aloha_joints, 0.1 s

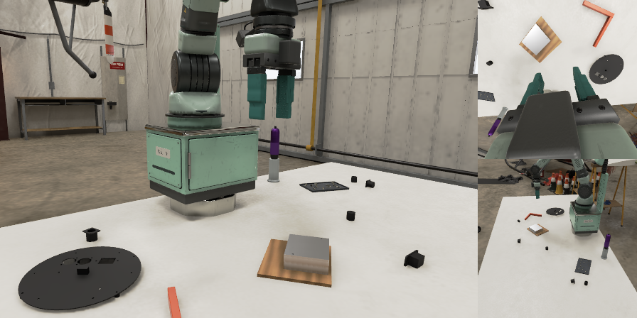R joints 20 17 6 117 -2 46 -16, 387 -133 1060, 0 0 -100, 6 -100 0, 60. Camera 806 -572 1091, -74 65 -19, 66 75 2
[0.352, 0.292, 0.109, 2.043, -0.043, 0.810, -0.274, 0.64]

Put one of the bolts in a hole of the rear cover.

[0.250, 0.332, 0.133, 2.024, -0.062, 0.792, -0.155, 0.64]
